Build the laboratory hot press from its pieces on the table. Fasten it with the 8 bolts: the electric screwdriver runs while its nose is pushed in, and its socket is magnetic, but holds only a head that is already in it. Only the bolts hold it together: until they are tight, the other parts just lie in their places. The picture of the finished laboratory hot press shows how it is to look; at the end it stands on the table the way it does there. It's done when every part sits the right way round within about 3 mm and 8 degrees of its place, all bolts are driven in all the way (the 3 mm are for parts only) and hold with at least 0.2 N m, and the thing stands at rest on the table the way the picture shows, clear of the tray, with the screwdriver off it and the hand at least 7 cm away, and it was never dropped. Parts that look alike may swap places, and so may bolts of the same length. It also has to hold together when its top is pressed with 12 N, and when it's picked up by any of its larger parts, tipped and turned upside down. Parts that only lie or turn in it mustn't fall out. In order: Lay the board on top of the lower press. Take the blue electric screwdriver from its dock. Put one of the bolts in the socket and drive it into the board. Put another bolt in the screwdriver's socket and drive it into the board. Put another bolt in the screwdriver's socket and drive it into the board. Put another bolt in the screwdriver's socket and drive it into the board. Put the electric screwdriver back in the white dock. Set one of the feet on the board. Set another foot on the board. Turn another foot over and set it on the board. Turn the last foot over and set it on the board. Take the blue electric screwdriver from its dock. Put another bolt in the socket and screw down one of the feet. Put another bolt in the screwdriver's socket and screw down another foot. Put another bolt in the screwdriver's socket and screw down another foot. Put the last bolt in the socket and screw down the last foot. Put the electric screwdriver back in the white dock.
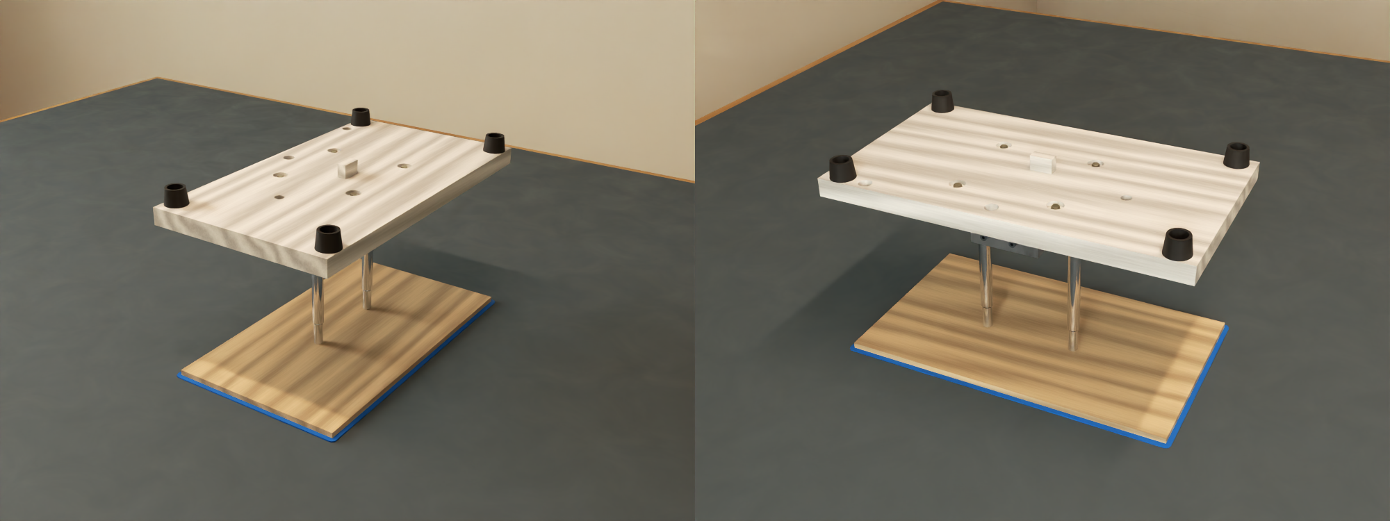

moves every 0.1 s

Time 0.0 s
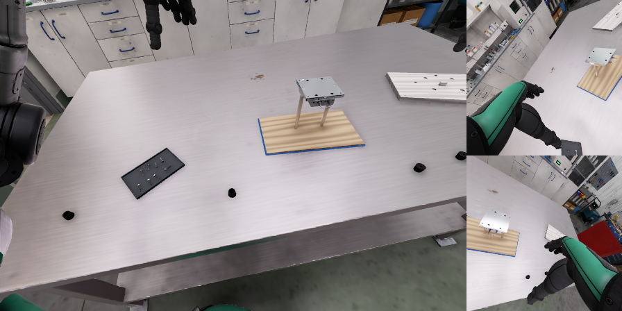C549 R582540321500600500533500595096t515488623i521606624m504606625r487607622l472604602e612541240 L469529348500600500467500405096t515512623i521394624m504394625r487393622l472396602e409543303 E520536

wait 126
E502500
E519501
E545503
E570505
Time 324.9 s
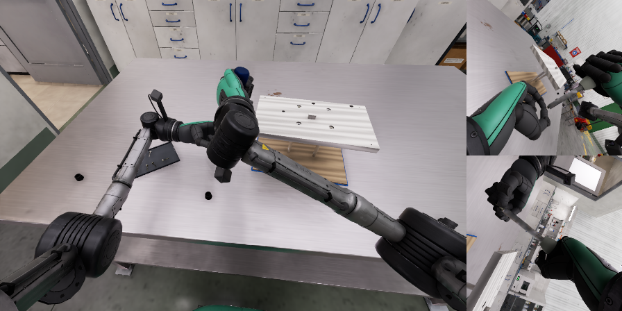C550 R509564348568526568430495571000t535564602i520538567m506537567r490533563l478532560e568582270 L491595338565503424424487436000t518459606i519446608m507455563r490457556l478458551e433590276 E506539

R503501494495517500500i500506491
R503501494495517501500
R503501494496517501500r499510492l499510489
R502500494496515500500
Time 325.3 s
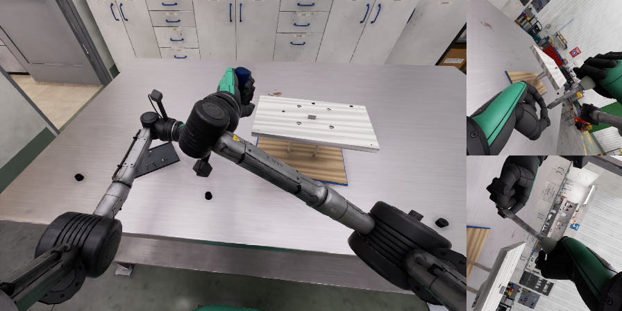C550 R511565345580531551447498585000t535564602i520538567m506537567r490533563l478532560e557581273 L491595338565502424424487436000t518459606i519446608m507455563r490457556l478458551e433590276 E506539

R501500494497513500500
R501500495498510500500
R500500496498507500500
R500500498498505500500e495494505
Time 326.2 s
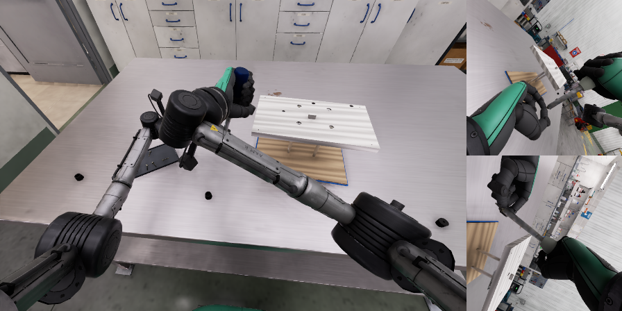C550 R512565343588532534463503593000t535564602i520538567m506537567r491533562l478532560e550578275 L491595338565503424424487436000t518459606i519446608m507455563r490457556l478458551e433590276 E506539

hold
hold
hold
Rr499510491
hold
Lt501495498
hold
Rr498510492
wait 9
Rr499510491
hold
hold
hold
hold
hold
Li501506496
hold
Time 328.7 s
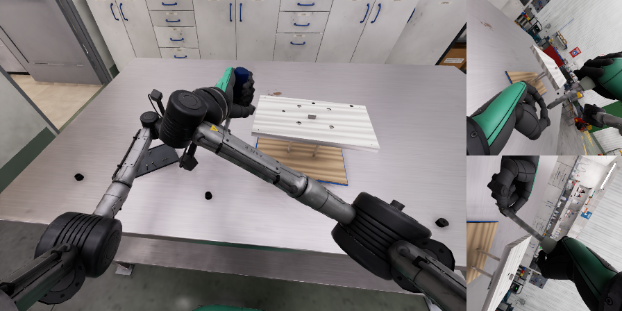C550 R512565343588532534463503593000t535564602i520538567m506537567r490533562l478532560e550578275 L491595338565503424424487436000t518459606i519446608m507455563r490457556l478458551e433590276 E506539

Rr500511492
hold
Ri501506491
Lt501496498
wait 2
Rr498510491
hold
Rm499508493
R501498500
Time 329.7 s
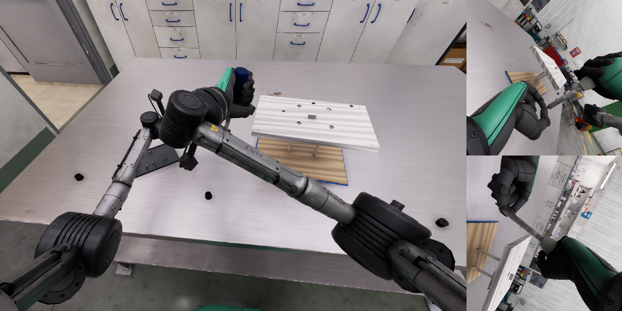C550 R512565343588532534463503593000t535564602i520538567m505537567r491533562l478532560e550578275 L491595338565503424424487436000t518459606i519446608m507455563r490457556l478458551e433590276 E506539

R501497500
R501498499
Ri500506491
R500501500
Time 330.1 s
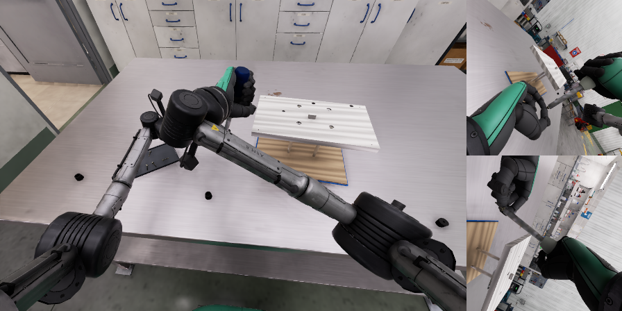C550 R512565342588532534463503593000t535564602i520538567m505537567r491533562l478532560e551578275 L491595338565503424424487436000t518459606i519446608m507455563r490457556l478458551e433590276 E506539

R500501500500499501500
R499501500500498501500
R499500501501496500500
R499499502502493500500m500508493
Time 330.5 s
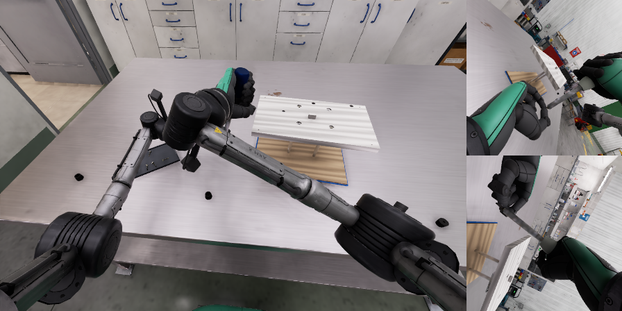C550 R512566343587532537461502592000t535564602i520538567m505537567r490533562l478532560e552579275 L491595338565503424424487436000t518459606i519446608m507455563r490457556l478458551e433590276 E506539

R499499503503491500500
R498499504503489500500e517501498
R498499505503487500500
R498498505504485500500
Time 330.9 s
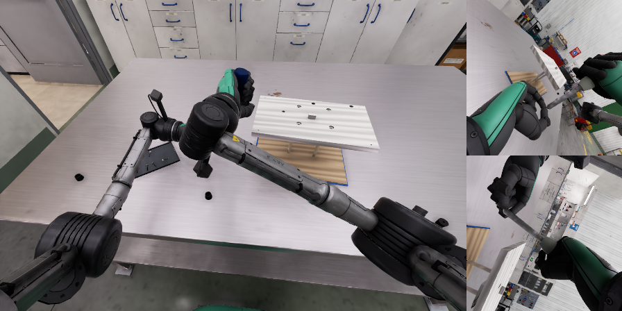C550 R511566346579529554444498583000t535564602i520538567m505537567r490533562l478532560e558580274 L491595338565502424425487436000t518459606i519446608m507455563r490457556l478458551e433590276 E506539

R497499505504484500500
R496498505504483500500
R496498505505483500500m500508493
R496497505505483500500
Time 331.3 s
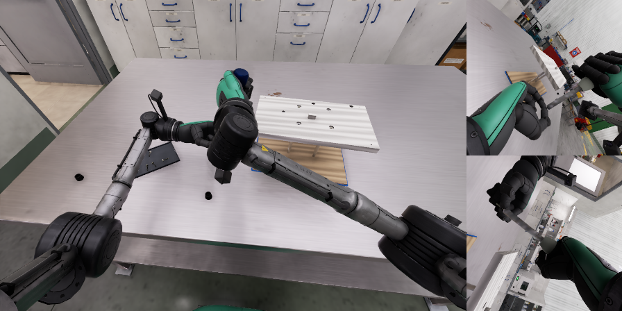C550 R509565349564524573426494566000t535564602i520538567m505537567r491533562l478532560e569581271 L491595338565503424425487436000t518459606i519446608m507455563r490457556l478458551e433590276 E506539

R495497505504483500500
R495497505504483500500r500511492
R495497505504483500500
R495497504504482500500 Lt500496498
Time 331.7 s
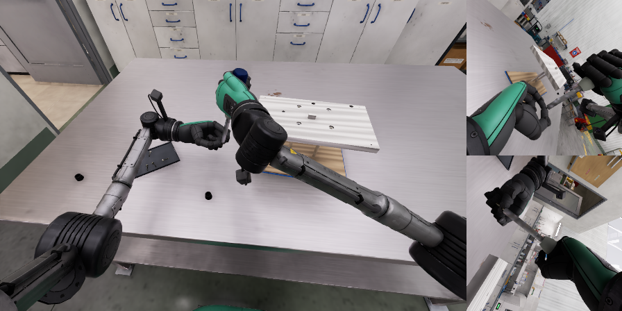C550 R506564352543519588411491545000t535564602i520538567m505537567r491533563l478532560e579580268 L491595338565503424425487436000t519459606i519446608m507455563r490457556l478458551e433590276 E506539

R495497503504482500500
R494497502504483500500e524489494
R494497502504483500500r498510492
R493498502504483500500
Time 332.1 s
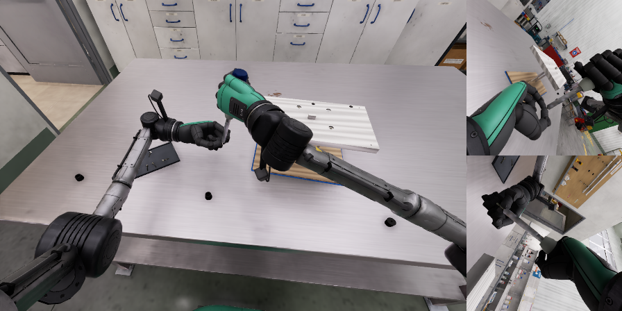C550 R502563353520512597403490521000t535564602i520538567m505537567r491533563l478532560e589576265 L491595338565503424425487436000t518459606i519447607m507455563r490457556l478458551e433590276 E506539

R494498502504485501500
R495498501503486500500
R496498500502488500500
R497498500502491500500
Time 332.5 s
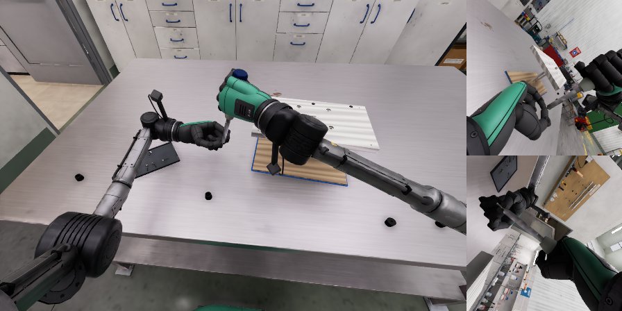C550 R499562354501507600401490502000t535564602i520538567m505537567r491533563l478532560e594573263 L491595338565503424424487436000t518459606i519447607m507455563r490457556l478458551e433590276 E506539

R498499500501494500500
R498499500501496500500r499510491
R499499500500497501500
hold
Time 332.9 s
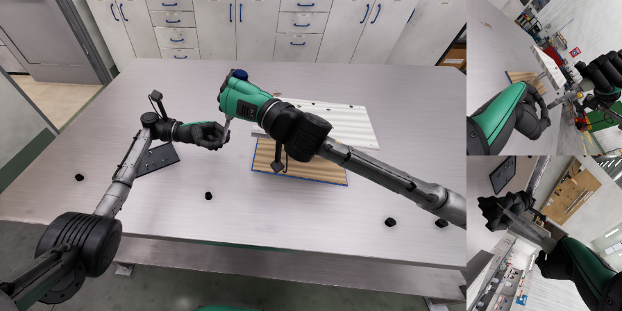C550 R498562354495506600401490496000t535564602i520538567m505537567r491533562l478532560e596571263 L491595338565503424424487436000t518459606i519447607m507455563r490457556l478458551e433590276 E506539

R500499500
Rl500511489
hold
hold
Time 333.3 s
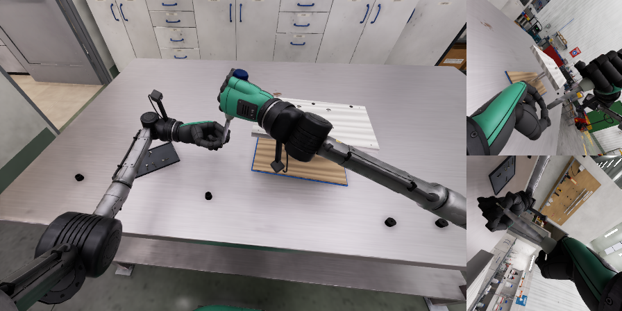C550 R498562354495506600401489496000t535564602i520538567m505537567r491533562l478532560e596571263 L491595338565503424424487436000t518459606i519447607m507455563r490457556l478458551e433590276 E506539

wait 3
Rr499511493
Rl499510489
Rr498511494
hold
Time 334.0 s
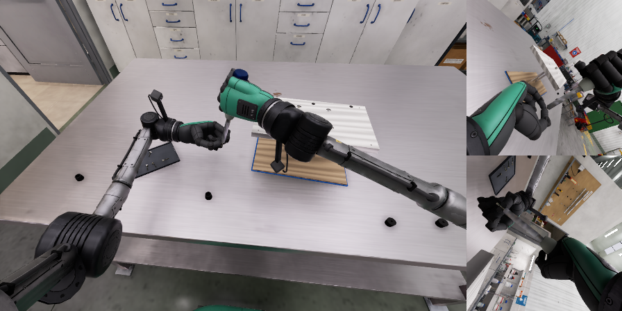C550 R498562354495506600401489496000t535564602i520538567m505537567r491533561l478532560e596571263 L491595338565503424424487436000t518459606i519447607m507455563r490457556l478458551e433590276 E506539

Rm501508493
hold
hold
Ri501506491
Rm500507493
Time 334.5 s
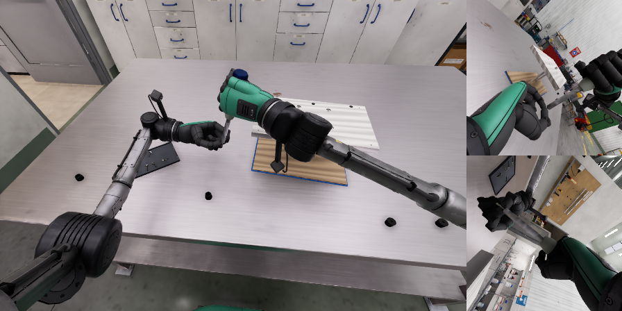C550 R498562354495506600401489496000t535564602i520538567m506537567r491533562l478532560e596571263 L491595338565503424424487436000t518459606i519447607m507455563r490457556l478458551e433590276 E506539

hold
Rr499511494
Rm499507493l500510488
hold
Lt499495497
Rl499510488
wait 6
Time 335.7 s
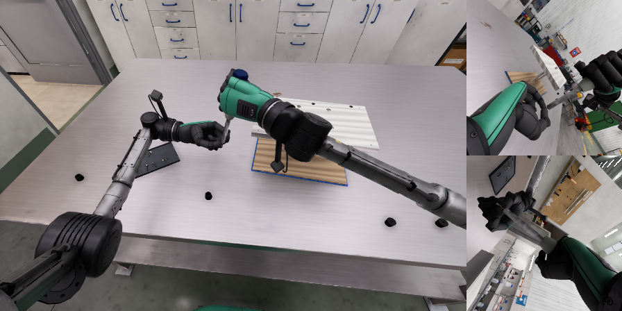C550 R498562354495506600401489496000t535564602i520538567m505537567r491533562l478532560e596571263 L491595338565503424424487436000t518459606i519447607m507455563r490457556l478458551e433590276 E506539

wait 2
Ri500506490
Rr498511494
R500497500
hold
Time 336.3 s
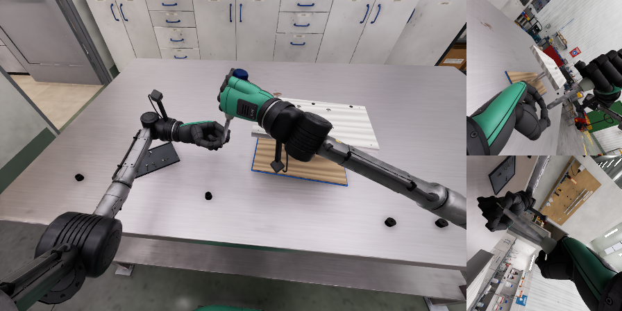C550 R498562354495506600401489496000t535564602i520538567m505537567r490534563l478532560e596571263 L491595338565503424424487436000t518460606i519447607m507455563r490457556l478458551e433590276 E506539

R501496499
R501496499
Rm500508493l500510487
R500498500499500500500
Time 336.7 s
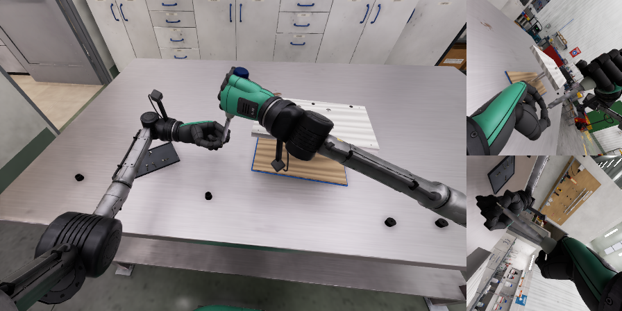C550 R499561354495505600401489496000t535564602i520538567m505537567r490534563l478532559e596571263 L491595338565503424424487436000t518460606i519447607m507455563r490457556l478458551e433590276 E506539

hold
R500499499
R500499499
hold
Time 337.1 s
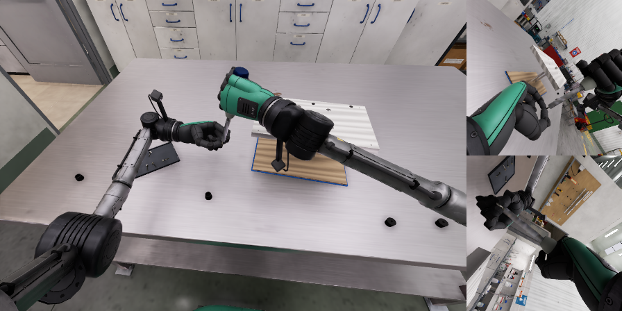C550 R499561354495506600401490496000t535564602i520538567m505537567r490534563l478532559e596570263 L491595338565503424424487436000t518460606i519447607m507455563r490457556l478458551e433590276 E506539

Rr499510492
hold
Rl499510488 Lt500495497
hold
Li501505497
hold
Ri501506491
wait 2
Rl500510489
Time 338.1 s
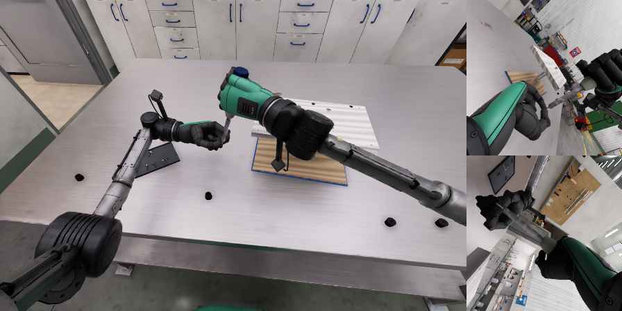C550 R499561354495506600401490496000t535564602i520538567m505537567r491533563l478531559e596570263 L491595338565503424424487436000t518460606i519447607m507455563r490457556l478458551e433590276 E506539

hold
Rr499510492
hold
hold
hold
hold
Ri500506491
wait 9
Rr499510491
Rm501508493
hold
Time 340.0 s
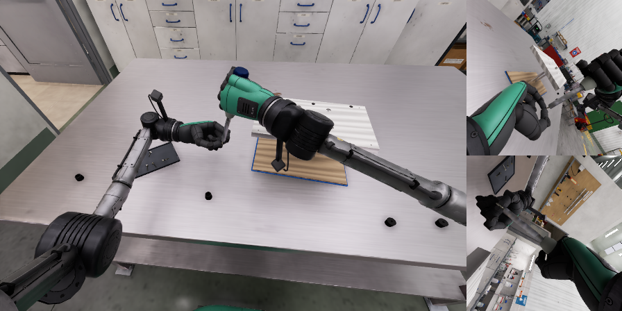C550 R499561354495506600401490496000t535564602i520538567m506537567r491533561l478532559e596570263 L491595338565503424424487436000t518460606i519447607m507455563r490457556l478458551e433590276 E506539

Rm500508493
Rr499511493
hold
Rr498511494
hold
Rl500510489
hold
hold
Rr499511494
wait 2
